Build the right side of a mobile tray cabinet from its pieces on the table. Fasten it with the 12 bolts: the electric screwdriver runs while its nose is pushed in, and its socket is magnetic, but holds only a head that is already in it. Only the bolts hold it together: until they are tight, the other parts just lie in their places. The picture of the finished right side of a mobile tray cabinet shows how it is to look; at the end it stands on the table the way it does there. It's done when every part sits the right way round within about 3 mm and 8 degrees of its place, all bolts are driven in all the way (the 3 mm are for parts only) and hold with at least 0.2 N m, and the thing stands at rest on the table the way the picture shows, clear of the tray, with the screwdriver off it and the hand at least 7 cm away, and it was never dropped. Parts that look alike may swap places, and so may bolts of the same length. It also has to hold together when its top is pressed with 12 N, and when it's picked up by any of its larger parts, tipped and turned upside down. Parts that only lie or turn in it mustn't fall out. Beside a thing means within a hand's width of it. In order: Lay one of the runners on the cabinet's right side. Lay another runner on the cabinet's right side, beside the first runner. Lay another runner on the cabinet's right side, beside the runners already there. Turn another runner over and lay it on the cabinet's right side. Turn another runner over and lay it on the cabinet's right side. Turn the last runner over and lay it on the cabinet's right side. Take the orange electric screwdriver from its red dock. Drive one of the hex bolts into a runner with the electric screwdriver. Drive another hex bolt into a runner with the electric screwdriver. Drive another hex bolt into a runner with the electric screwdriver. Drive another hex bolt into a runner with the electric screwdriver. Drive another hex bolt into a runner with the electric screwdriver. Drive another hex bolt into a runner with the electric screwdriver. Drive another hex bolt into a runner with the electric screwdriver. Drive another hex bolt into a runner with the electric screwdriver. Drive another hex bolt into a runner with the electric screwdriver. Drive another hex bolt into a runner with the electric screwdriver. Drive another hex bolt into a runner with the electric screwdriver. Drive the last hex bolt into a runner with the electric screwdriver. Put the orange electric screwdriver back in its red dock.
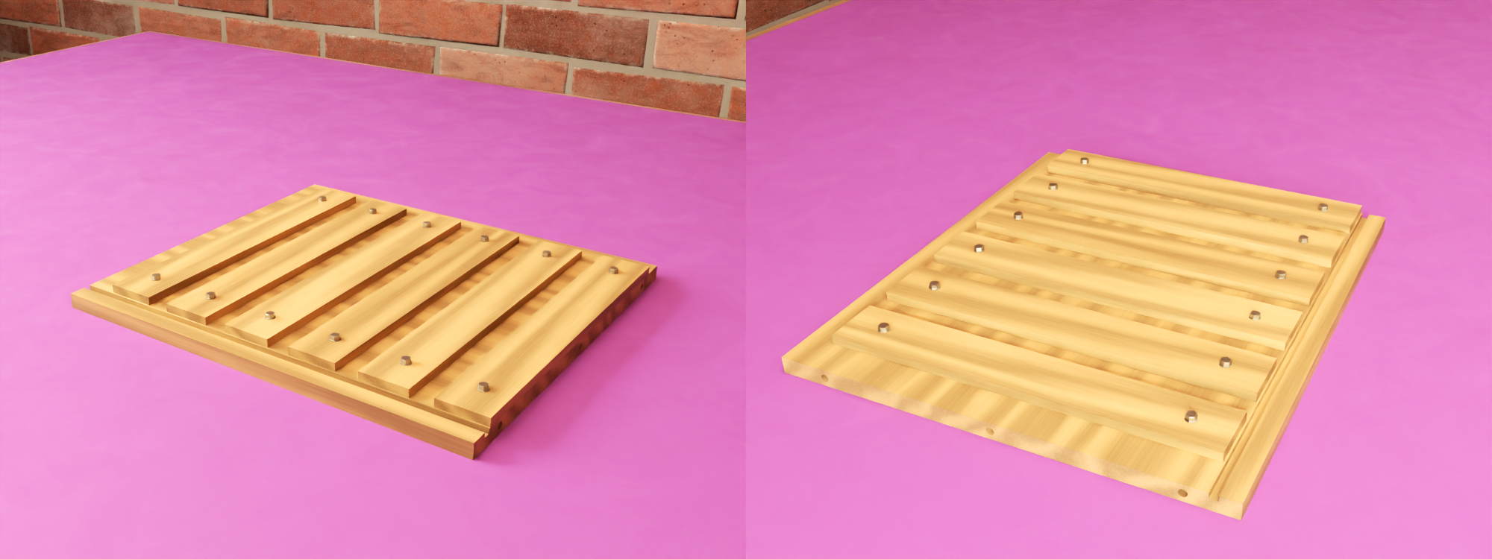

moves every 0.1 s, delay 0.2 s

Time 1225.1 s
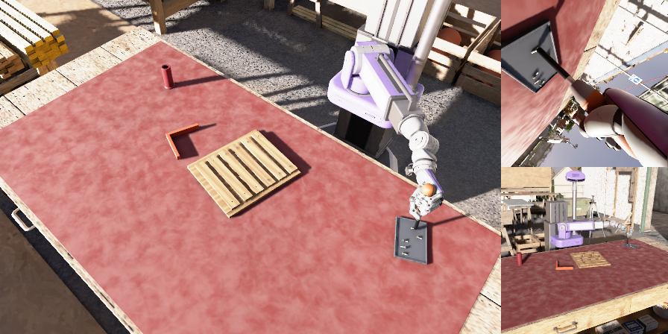C552 R614739396427518435568512428000t536565602i519531574m506529574r492526569l480527569e629725473

R493499509500504500500t498505497
R492498509500504500500
R493499508500505500500
R493499509501505500500m501500498
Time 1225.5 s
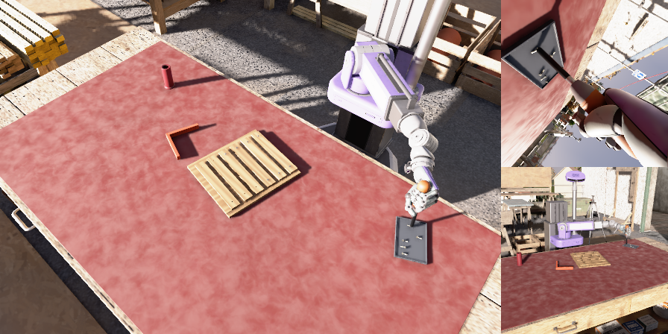C552 R611739399423518439563512424000t536565602i519531574m505529574r492526569l480527569e629725475

R494499509501504500500
R493499509500504500500
R493499509500504500500i500499490
R493499509500505501500
